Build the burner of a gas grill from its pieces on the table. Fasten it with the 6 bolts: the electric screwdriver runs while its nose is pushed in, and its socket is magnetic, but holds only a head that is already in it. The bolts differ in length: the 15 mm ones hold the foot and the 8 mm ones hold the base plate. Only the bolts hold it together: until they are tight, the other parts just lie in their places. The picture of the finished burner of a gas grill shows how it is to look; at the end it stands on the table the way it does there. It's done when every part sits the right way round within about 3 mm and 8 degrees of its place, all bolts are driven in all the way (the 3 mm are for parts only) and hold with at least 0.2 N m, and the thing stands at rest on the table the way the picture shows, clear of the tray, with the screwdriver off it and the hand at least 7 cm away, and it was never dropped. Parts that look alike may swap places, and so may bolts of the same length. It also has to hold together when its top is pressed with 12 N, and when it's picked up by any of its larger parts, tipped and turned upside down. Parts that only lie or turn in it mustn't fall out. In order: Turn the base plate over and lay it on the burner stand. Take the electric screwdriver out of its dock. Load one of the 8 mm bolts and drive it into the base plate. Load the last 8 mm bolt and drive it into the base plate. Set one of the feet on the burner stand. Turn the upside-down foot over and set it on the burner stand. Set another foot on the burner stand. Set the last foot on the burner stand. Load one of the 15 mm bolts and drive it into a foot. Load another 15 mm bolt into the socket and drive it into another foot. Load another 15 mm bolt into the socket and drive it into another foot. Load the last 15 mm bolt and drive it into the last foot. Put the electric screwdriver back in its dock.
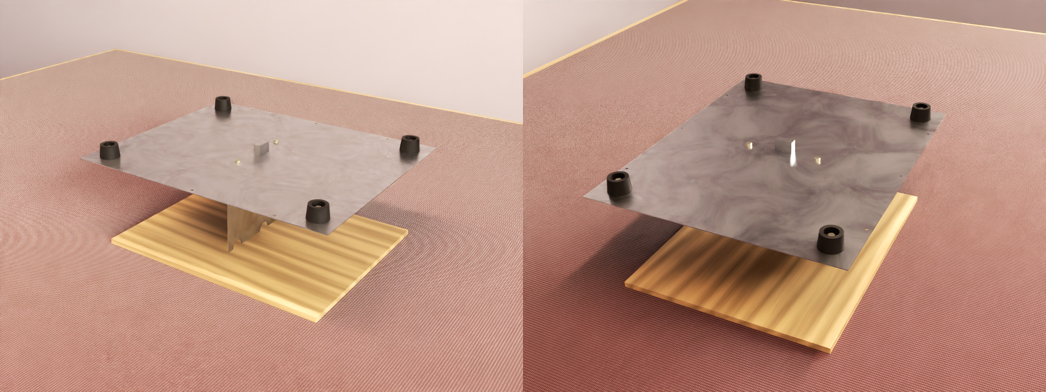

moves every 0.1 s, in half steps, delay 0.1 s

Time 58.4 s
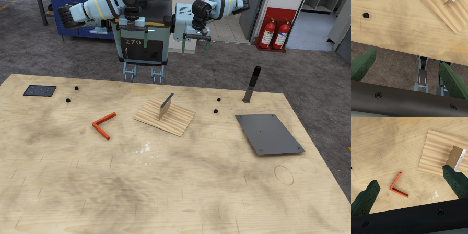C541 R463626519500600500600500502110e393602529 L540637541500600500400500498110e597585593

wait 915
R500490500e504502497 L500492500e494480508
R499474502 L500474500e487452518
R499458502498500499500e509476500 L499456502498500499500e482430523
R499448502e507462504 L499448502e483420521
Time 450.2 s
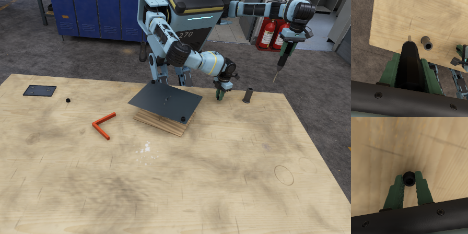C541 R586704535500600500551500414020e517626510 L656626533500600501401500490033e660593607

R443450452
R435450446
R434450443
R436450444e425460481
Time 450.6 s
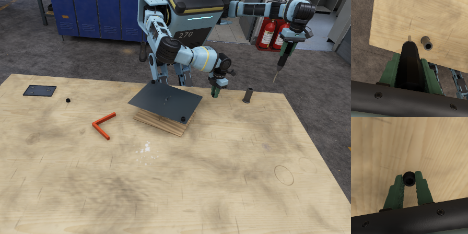C541 R573692524501600500551500414020e498617502 L656626533500600501401500490033e660593607

R436450444
R436450444
R436456444
R441460447
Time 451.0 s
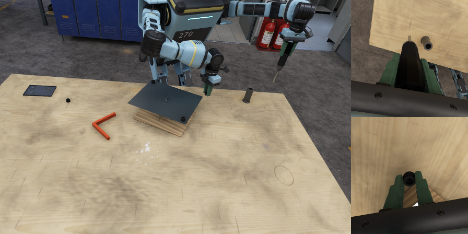C541 R559681512500600500551500414020e482610500 L656626533500600501401500490033e660593607

R451476458
R464492469
R478506481
R491514491
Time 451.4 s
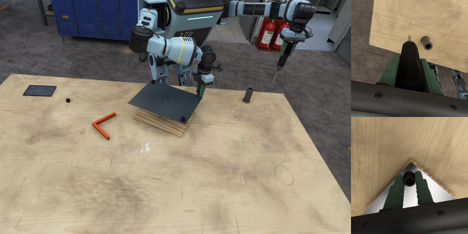C541 R550677504500600500551500414020e474609500 L656626533500600501401500490033e660593607

R496514498
R498510499
hold
hold
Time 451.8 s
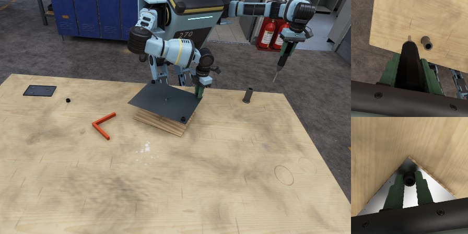C541 R549679503500600500551500414020e473610501 L656626533500600501401500490033e660593607

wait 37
R500502500
R500506500
R499506502
R499504502
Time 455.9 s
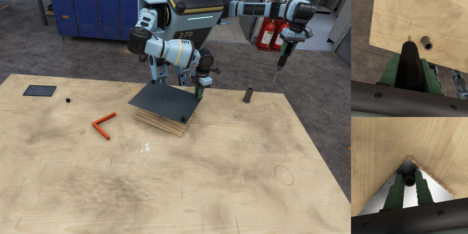C541 R549680503500600500551500414020e473610501 L656626533500600501401500490033e660593607

R500504500
R500504500
R500502500500500500514
R500502500500500500511
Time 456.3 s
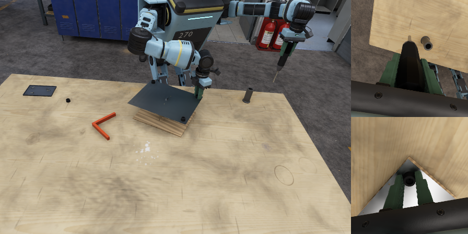C541 R549681503500600500551500414020e473611501 L656626533500600501401500490033e660593607

hold
hold
R499496502
R499494502
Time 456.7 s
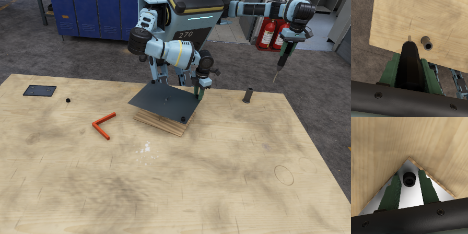C541 R549681503500600500551500414031e473611501 L656626533500600501401500490033e660593607

R500488500
R500478500e500482500
R495472496
R488470488
